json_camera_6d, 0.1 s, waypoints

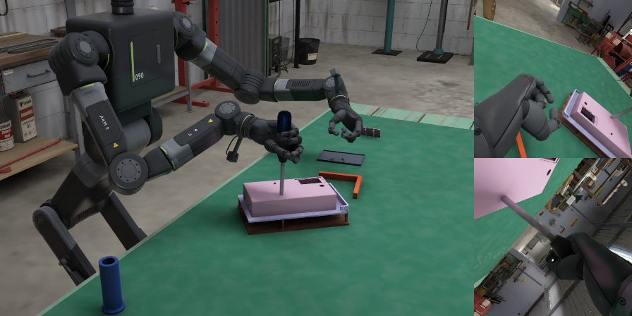R 130 -4 1381, 27 43 -86, 95 4 32, 0, tips 17 50 122, 24 58 125, 6 50 124, -10 38 75, -23 36 72. L 299 -59 1679, -51 71 -49, -84 -30 45, 2, tips 17 -34 106, 18 -60 108, 7 -43 74, -10 -40 66, -21 -39 60. Base. Camera 719, -1 -93 -37
{"right": {"position": [0.130, -0.004, 1.381], "rotation": [-0.169, 0.901, 0.399, 0.947, 0.036, 0.320], "gripper": 0.000, "thumb": [0.017, 0.050, 0.122], "index": [0.024, 0.058, 0.125], "middle": [0.006, 0.050, 0.124], "ring": [-0.010, 0.038, 0.075], "little": [-0.023, 0.036, 0.072]}, "left": {"position": [0.299, -0.059, 1.679], "rotation": [-0.173, -0.644, -0.745, -0.842, -0.296, 0.451], "gripper": 0.002, "thumb": [0.017, -0.034, 0.106], "index": [0.018, -0.060, 0.108], "middle": [0.007, -0.043, 0.074], "ring": [-0.010, -0.040, 0.066], "little": [-0.021, -0.039, 0.060]}, "base": [0.000, 0.000, 0.000]}

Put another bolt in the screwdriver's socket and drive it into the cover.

{"right": {"position": [0.130, -0.001, 1.382], "rotation": [-0.174, 0.899, 0.401, 0.947, 0.041, 0.319], "gripper": 0.000, "thumb": [0.015, 0.059, 0.118], "index": [0.022, 0.052, 0.122], "middle": [0.006, 0.046, 0.122], "ring": [-0.010, 0.041, 0.066], "little": [-0.021, 0.039, 0.059]}, "left": {"position": [0.299, -0.059, 1.679], "rotation": [-0.173, -0.644, -0.746, -0.842, -0.296, 0.451], "gripper": 0.002, "thumb": [0.017, -0.034, 0.106], "index": [0.018, -0.060, 0.108], "middle": [0.006, -0.044, 0.074], "ring": [-0.010, -0.040, 0.066], "little": [-0.021, -0.039, 0.060]}, "base": [0.000, -0.001, 0.000]}
